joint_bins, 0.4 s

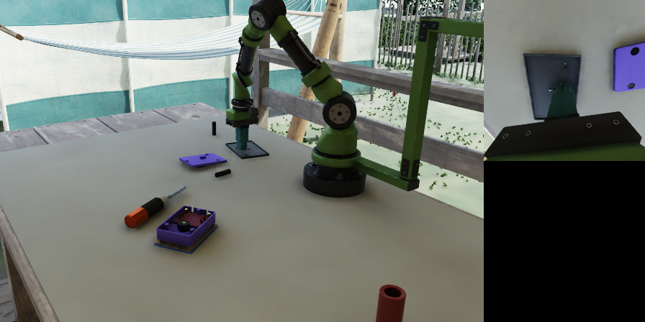R joints 44 36 -45 117 25 49 -36, 60 -365 23, 0 0 -100, 100 0 0, 2. Camera 923 905 548, -53 -77 -35, -83 56 1

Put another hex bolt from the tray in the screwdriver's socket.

67 111 97 141 121 122 198 8
